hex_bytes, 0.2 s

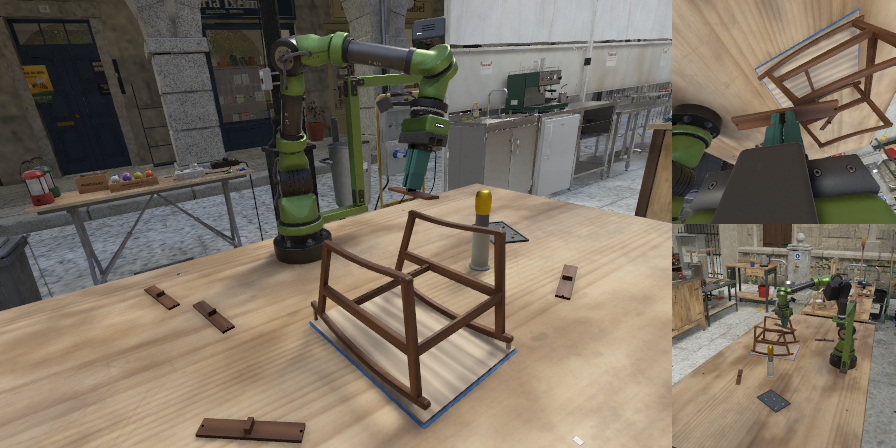R 135 170 657, -27 95 -18, 32 -9 -94, 7. Camera 416, -3 35 94, 100 9 0

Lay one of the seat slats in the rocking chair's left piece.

6819A38B67E181A73BFFF
